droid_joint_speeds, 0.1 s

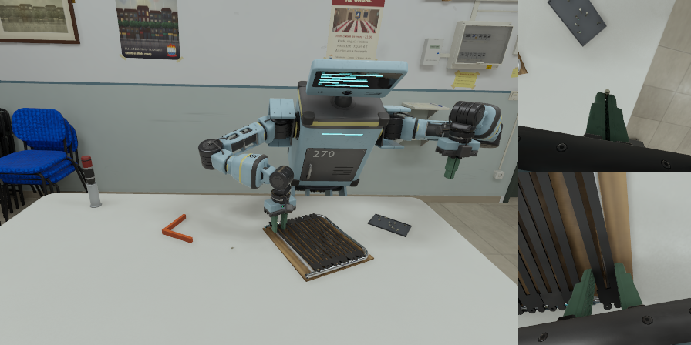R joints 93 60 -80 124 -106 88 35, 400 -266 36, -4 0 -100, 46 -89 -2, 27. L joints 123 60 -70 115 -78 111 -122, 438 299 276, 0 0 -100, 0 100 0, 2. Torso joints 377. Base. Camera 1355 -376 654, -92 3 -38, 2 100 2

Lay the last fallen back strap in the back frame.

[-0.01, -0.03, 0.00, 0.04, -0.02, 0.01, 0.16, 0.78, 0.00, 0.00, 0.00, 0.00, 0.00, 0.00, 0.00, 1.00, 0.000, 0.000, 0.000, 0.00]
